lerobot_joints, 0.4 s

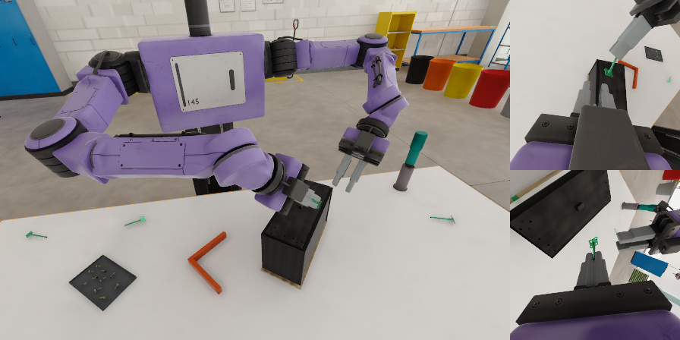R joints 75 20 102 82 -58 -67 48, 519 113 1013, -7 72 -69, -36 62 69, 4. L joints 108 80 60 119 -51 -42 -20, 493 213 1008, 34 -66 -66, -80 -58 16, 20. Torso joints 793. Base. Camera 824 -102 1334, -79 25 -56, 33 94 -4
{"right_j1.pos": 74.6, "right_j2.pos": 19.5, "right_j3.pos": 101.8, "right_j4.pos": 82.4, "right_j5.pos": -57.8, "right_j6.pos": -67.0, "right_j7.pos": 48.3, "right_grip.pos": 4, "left_j1.pos": 108.2, "left_j2.pos": 80.5, "left_j3.pos": 59.8, "left_j4.pos": 118.9, "left_j5.pos": -51.0, "left_j6.pos": -42.4, "left_j7.pos": -19.5, "left_grip.pos": 21, "t1.pos": 793.2, "forward.pos": 0.0, "left.pos": 0.0, "turn_left.pos": 0.0}

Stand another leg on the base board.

{"right_j1.pos": 85.3, "right_j2.pos": 33.2, "right_j3.pos": 89.0, "right_j4.pos": 108.6, "right_j5.pos": -86.6, "right_j6.pos": -63.1, "right_j7.pos": 95.9, "right_grip.pos": 0, "left_j1.pos": 111.2, "left_j2.pos": 85.7, "left_j3.pos": 55.3, "left_j4.pos": 111.2, "left_j5.pos": -57.3, "left_j6.pos": -54.9, "left_j7.pos": 10.1, "left_grip.pos": 21, "t1.pos": 790.3, "forward.pos": 0.1, "left.pos": 0.0, "turn_left.pos": 0.0}
